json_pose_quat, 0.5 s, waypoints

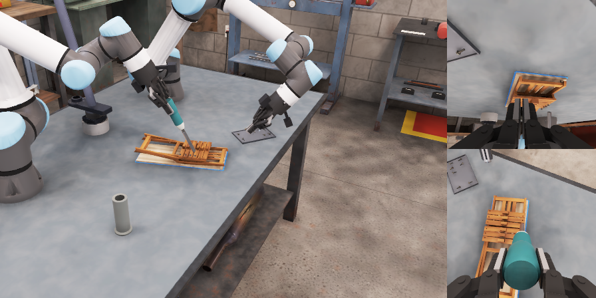R 400 -82 232, 44 27 -86, 44 -90 -5, 34. L 605 136 108, -57 -35 -74, 52 -85 0, 2. Camera 1077 -1069 772, -38 78 -51, 89 45 3
{"right": {"position": [0.400, -0.082, 0.232], "rotation": [0.083, -0.940, -0.213, -0.255], "gripper": 0.034}, "left": {"position": [0.605, 0.136, 0.108], "rotation": [0.095, 0.899, 0.253, -0.345], "gripper": 0.002}}

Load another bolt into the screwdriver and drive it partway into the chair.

{"right": {"position": [0.396, -0.080, 0.258], "rotation": [0.083, -0.935, -0.228, -0.258], "gripper": 0.000}, "left": {"gripper": 0.000}}
